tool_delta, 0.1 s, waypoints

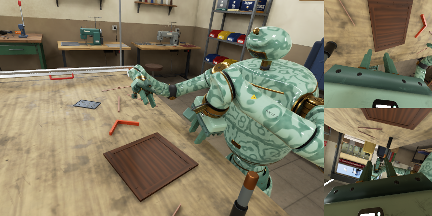R -25 363 757, 36 34 -87, 72 50 49, 34. L 134 339 501, -16 93 34, -32 -37 87, 34. Base. Camera 598, 4 45 89, 100 -8 0

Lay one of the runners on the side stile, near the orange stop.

R509504486494510515500 L497493502506499518500
